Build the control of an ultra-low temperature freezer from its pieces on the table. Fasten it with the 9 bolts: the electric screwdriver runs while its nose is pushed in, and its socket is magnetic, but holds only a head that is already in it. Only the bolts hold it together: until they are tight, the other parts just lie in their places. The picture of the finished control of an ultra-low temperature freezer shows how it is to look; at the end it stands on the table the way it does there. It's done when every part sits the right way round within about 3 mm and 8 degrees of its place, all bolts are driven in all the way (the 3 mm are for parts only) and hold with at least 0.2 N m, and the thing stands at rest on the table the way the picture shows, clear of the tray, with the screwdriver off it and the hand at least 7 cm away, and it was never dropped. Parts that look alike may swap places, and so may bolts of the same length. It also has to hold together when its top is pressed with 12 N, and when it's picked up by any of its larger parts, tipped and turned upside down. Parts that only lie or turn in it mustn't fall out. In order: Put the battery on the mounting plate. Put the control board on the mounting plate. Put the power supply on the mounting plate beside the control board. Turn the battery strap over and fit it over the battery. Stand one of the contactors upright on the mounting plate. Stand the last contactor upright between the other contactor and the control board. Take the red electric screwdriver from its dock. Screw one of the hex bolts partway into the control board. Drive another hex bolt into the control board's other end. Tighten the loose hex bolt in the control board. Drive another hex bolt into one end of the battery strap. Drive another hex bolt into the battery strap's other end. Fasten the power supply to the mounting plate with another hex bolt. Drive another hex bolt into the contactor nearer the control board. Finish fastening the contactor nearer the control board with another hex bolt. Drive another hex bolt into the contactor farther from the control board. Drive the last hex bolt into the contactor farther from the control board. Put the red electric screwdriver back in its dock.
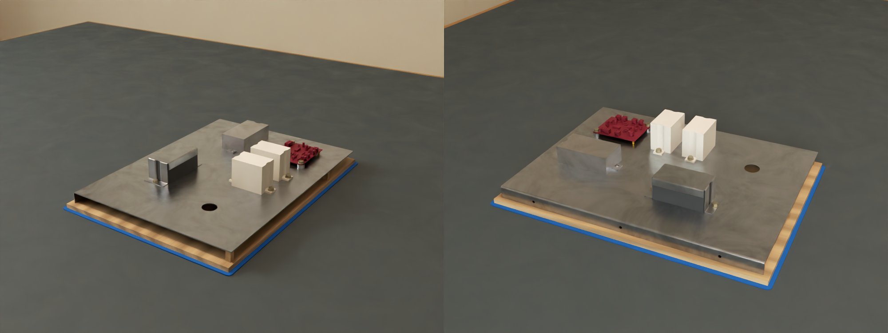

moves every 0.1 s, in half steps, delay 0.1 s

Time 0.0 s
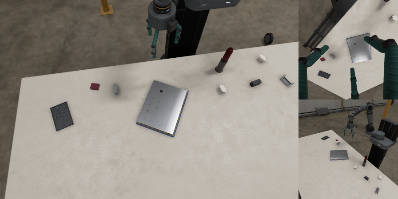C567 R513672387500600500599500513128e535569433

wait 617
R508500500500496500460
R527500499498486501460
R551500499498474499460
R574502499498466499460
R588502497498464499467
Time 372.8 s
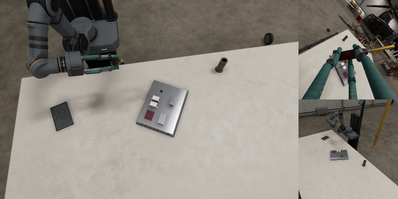C567 R463675368593527524525404509045e402627402

R507506494465496495500
R503508497479498497500
R499504498487498497500
R500502500491498498500
R500500500496500499500
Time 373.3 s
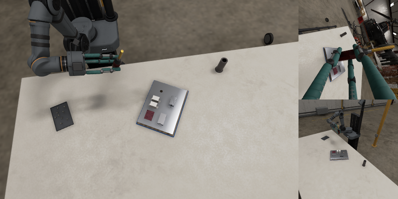C567 R464676368594528521522407529045e403627403

R500500500498500499500
hold
hold
hold
hold
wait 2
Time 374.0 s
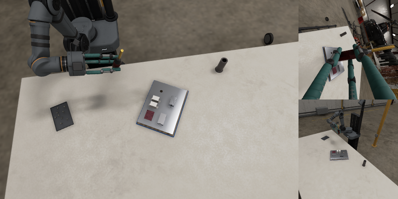C567 R464676367594528521521407530045e402627403

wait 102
R498496501502500501500
R496492499510502506500
R491490496519504509500
R484494494529506515500
R475500490541508522500
R467506486547512527500
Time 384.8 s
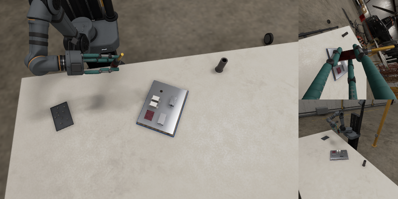C567 R461675367591534523532406513045e402627403

R464510483549514526500
R462512483549516528500
R460514484550516530500
R458514484548516531500
R458516482546518531500
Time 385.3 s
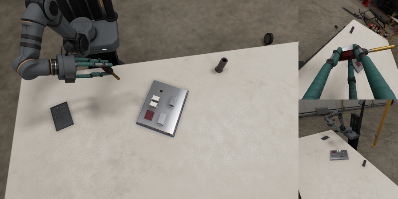C567 R451678362583546530555424466045e400628395

R455520481546520531500
R456522483544522532500
R456522483544522534500
R456522483543522536500
R458524482540524535500
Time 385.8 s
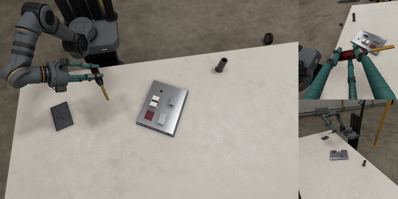C567 R439684357573557537562465430045e397632386

R457526480538526535500
R456528483538526535500
R456530483539526537500
R456530483537526538500
R456530483535528538500
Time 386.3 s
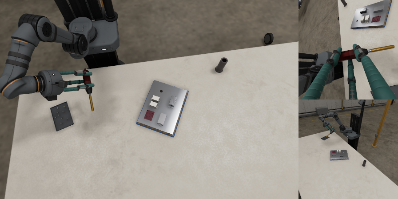C567 R428691353563565543549510413045e394635378

R456534483534528541500
R456536483532528541500
R458540482530530542500
R458544482528530542500
R460546484528530542500
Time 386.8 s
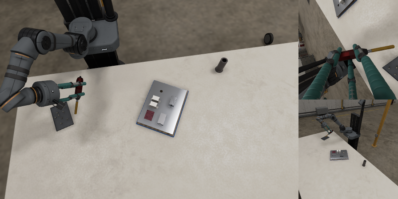C567 R416701348549571550513551415045e392642369

R460552484527530545500
R463558485525530545500
R467562486522530542500
R474564488519526538500
R479560493515520531500
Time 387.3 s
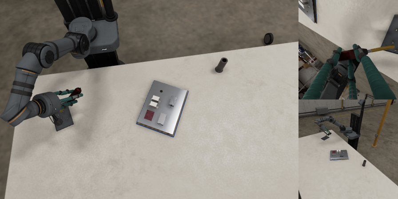C567 R406715344535575556467566433045e393652359

R489554497507512519500
R493544498503508510500e516526491
R498530499
R500520500
R498512501499498502500
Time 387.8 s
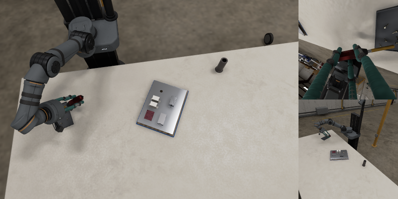C567 R403729343531575559449565443045e396660355

R498504501
R500502500
hold
hold
hold
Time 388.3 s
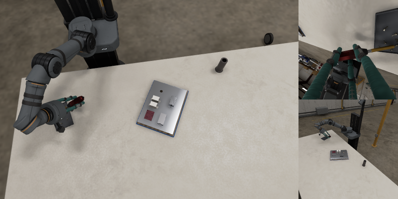C567 R403731343529576558449564443045e397661355

hold
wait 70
R495502505502494501500
R491506513502486501500
R493508512502488501500
R495504505
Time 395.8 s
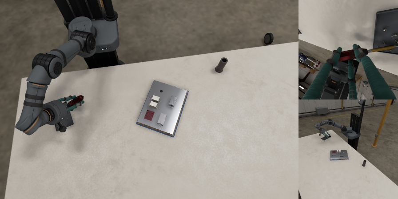C567 R402732345525575561453565440045e398661355

R494502500
R493500498
R493500498
R491500498
R486498495
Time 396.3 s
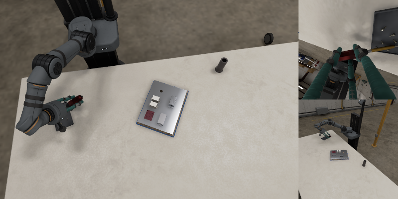C567 R400732344524575561452564440045e397662354

R482498495
R480500495500500500500
R486500495
R493500498
R496500499
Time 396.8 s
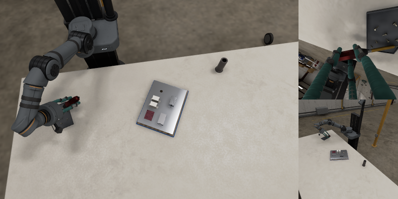C567 R396732343524575561453564440045e394663353

R496498499493504496500
R495498497482510495500
R498498499478512494500
R499498498479512493500
R499498498488508495500
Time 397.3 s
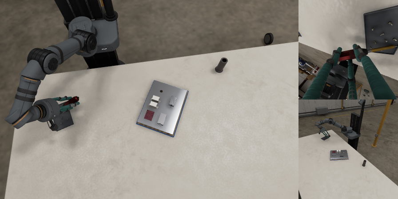C567 R396732343532582548450557435045e393657360

hold
hold
hold
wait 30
R502498501
R505494503
